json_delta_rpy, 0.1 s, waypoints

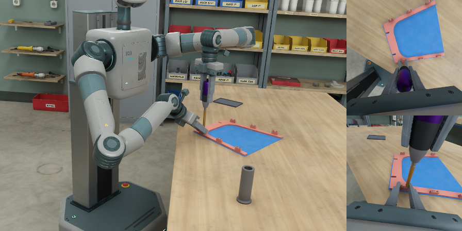R 447 80 28, 25 75 -61, 95 -32 0, 28. L 456 79 174, 1 2 -100, 95 -32 0, 34. Base. Camera 1167 -1331 632, -50 80 -33, 84 54 6

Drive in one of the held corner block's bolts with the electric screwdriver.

{"right": {"position": {"x": -0.1, "y": -0.2, "z": -2.4}, "rotation": {"roll": -0.5, "pitch": 0.2, "yaw": 0.3}, "grip": 0.00}, "left": {"position": {"x": 0.0, "y": 0.8, "z": -8.2}, "rotation": {"roll": -0.3, "pitch": 0.2, "yaw": 0.0}, "grip": 0.00}, "base": {"forward": -0.1, "left": 0.2, "turn_left": 0.0}}
